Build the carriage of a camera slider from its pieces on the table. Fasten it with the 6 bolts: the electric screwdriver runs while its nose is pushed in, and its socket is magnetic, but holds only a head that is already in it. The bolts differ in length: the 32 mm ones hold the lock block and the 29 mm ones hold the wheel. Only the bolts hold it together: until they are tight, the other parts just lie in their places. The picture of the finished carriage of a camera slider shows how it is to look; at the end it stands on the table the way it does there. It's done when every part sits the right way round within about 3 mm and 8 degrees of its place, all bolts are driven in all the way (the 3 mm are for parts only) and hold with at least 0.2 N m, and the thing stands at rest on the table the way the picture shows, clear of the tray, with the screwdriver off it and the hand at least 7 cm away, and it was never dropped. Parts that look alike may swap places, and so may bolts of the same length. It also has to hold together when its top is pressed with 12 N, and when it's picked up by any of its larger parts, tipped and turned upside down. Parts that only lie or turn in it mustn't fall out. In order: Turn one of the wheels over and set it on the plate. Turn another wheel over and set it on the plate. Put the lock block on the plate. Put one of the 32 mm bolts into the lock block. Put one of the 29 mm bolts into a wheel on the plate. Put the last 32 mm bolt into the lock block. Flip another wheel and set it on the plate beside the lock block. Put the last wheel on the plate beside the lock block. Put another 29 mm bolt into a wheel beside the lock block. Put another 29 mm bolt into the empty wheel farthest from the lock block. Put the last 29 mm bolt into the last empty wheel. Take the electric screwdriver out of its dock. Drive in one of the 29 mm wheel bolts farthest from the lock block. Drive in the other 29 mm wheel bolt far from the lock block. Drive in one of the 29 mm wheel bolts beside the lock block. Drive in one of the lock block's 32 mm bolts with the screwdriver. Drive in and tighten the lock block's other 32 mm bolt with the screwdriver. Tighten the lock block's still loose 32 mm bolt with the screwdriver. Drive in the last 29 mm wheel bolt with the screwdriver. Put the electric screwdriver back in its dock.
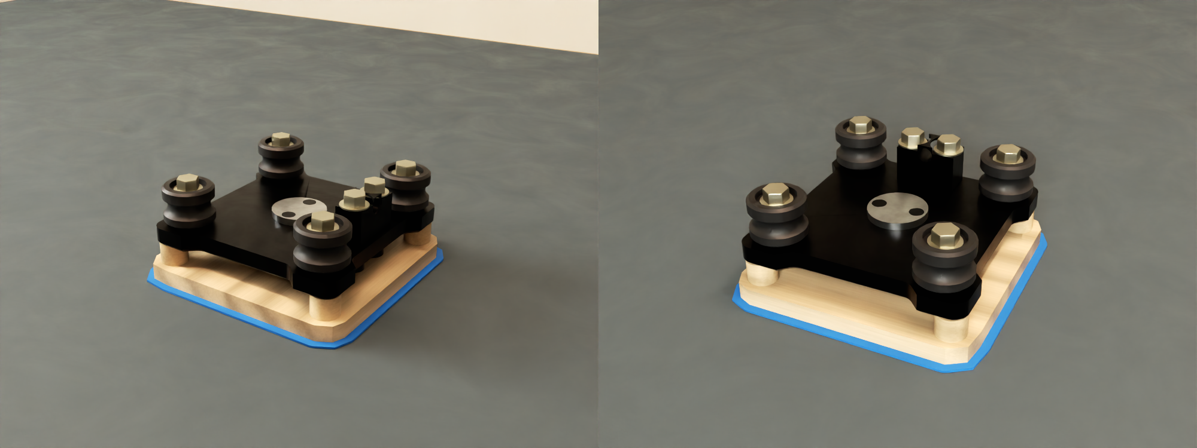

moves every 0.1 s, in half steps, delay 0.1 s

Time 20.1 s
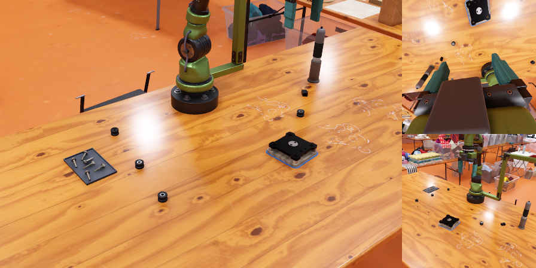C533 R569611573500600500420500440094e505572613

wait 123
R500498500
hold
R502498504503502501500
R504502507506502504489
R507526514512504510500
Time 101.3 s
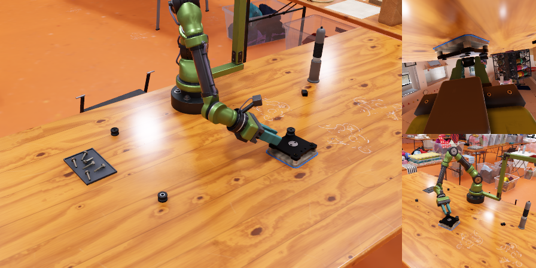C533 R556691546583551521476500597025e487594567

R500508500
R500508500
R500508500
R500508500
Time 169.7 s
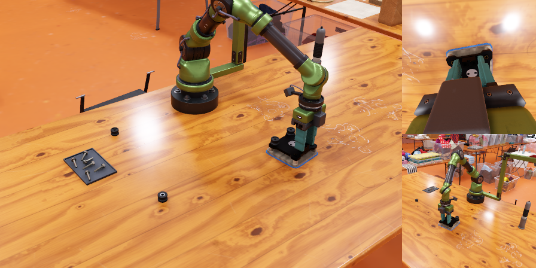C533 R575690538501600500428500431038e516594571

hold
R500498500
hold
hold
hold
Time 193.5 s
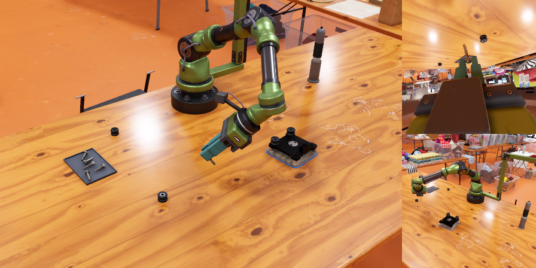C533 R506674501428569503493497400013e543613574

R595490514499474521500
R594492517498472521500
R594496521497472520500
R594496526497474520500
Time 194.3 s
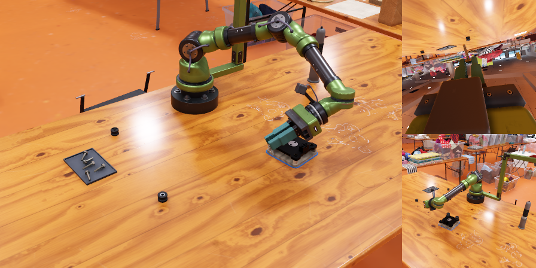C533 R548671512416543466535496407013e562623598

R589502547489472519500
R585504548489472517500
R583506552489472517500
R578510552488474515500
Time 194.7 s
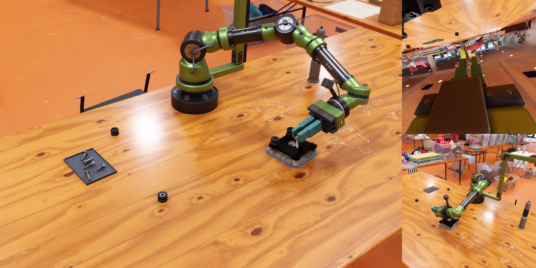C533 R568672522421527446555495417013e567630611

R570512549488478513500
R553514538492484511500
R532518522495490507500
R513516509497494504500
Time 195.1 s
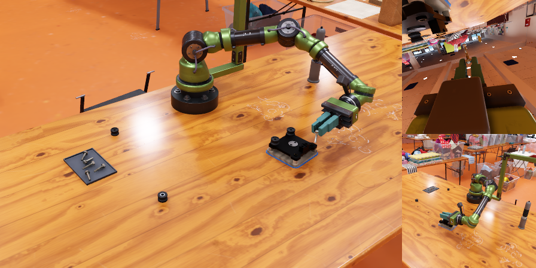C533 R581675532428516433568495426013e569637619

R506508504
hold
hold
hold
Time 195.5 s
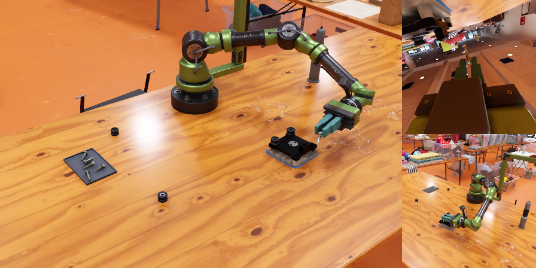C533 R583676533429515431569495428013e570638619

hold
hold
R500502500
hold
R500500500
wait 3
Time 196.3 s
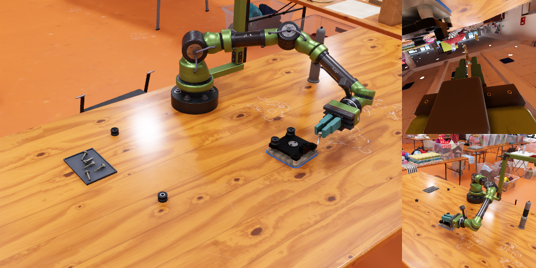C533 R583676533429515431569495428013e570638619

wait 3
R498500501
R492500506
R483500515
R473500527
R471504531
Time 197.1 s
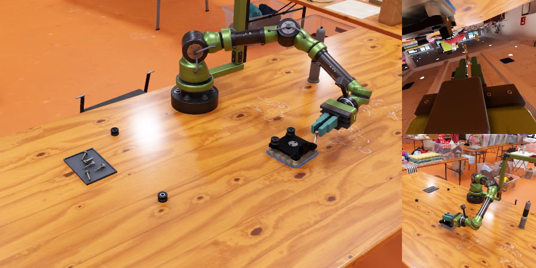C533 R579676536429515431569495428013e569634624

R477512521
R488514511
R496512505
hold
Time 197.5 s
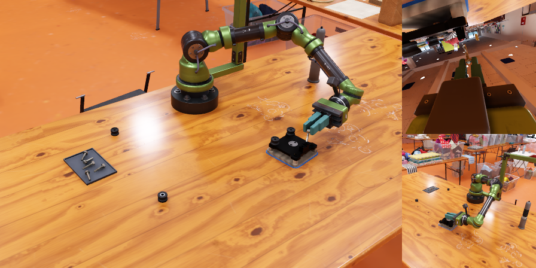C533 R576679539429515431569495428013e569633627

R500502500
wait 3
Re499494494
hold
R501502497
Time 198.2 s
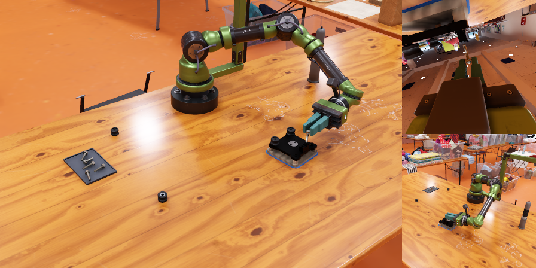C533 R576679539429515431569495428013e568632626

R502504499
R500506500
R500506500
R500508500
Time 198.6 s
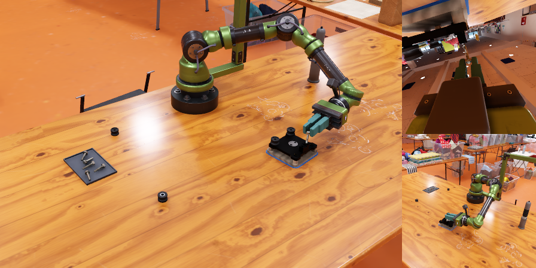C533 R576680539429515431569495428013e569633625

R500508500
R500506500
R500506500
R500506500
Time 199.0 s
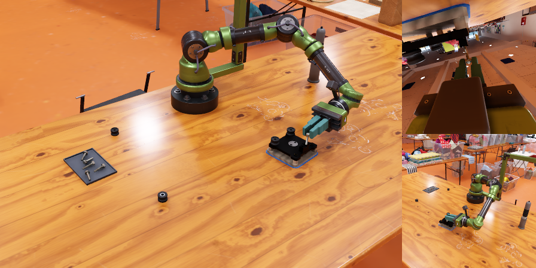C533 R576682539429515431569495428013e569634625

R500506500
R498508501
R498510501
R500510500
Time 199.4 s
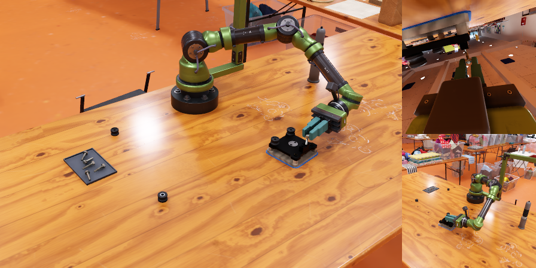C533 R576684539429515431569495428013e569635625

R500510500
R500512500
R500512500
R500510500
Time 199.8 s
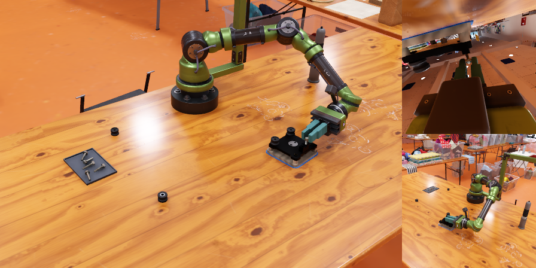C533 R576686539429515431569495428013e569637625

R500508500
hold
hold
hold
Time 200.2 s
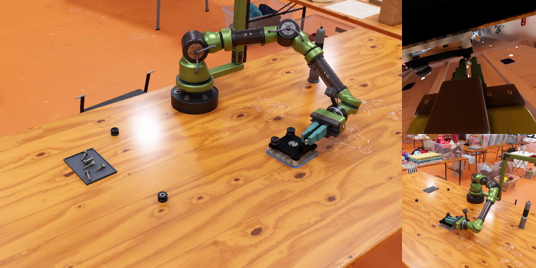C533 R576687539429515431569495428013e569637624

hold
Re497482481
R500500500500500500515
R500500500499500498506
hold
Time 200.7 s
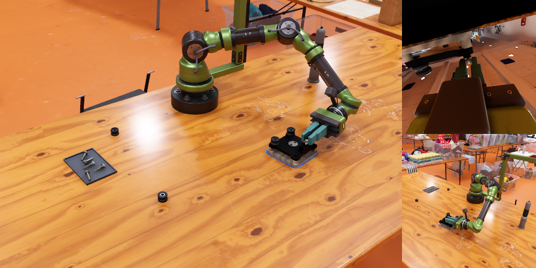C533 R576687539429515431569495428023e569635622

hold
R500498500
R500496500
R500488500e497484490
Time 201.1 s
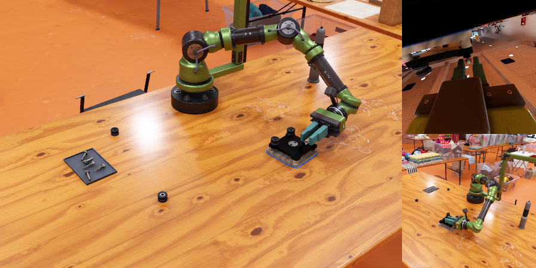C533 R576687539429515431569495428019e569635622

R500478500e494470485
R500476500
R500484500e495482491
R500492500
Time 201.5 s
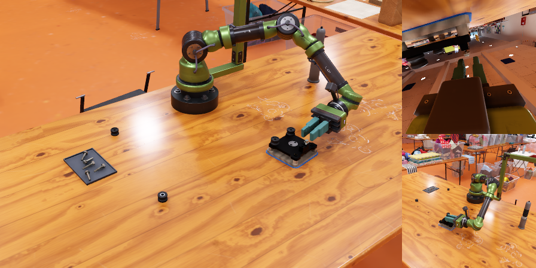C533 R576682539429515431569495428019e568629620

hold
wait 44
R500498500
R499496498
R490490494502506499500
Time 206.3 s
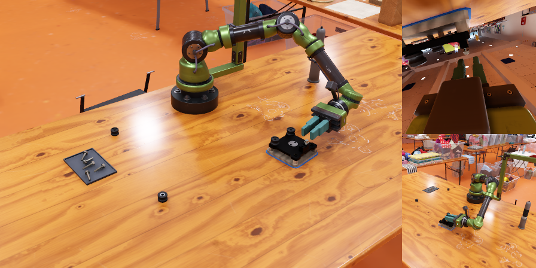C533 R576682539429515431569495428019e568629620

R480484488504512498504
R466482477504520495500
R453482466505526493500
R444486461505532493500
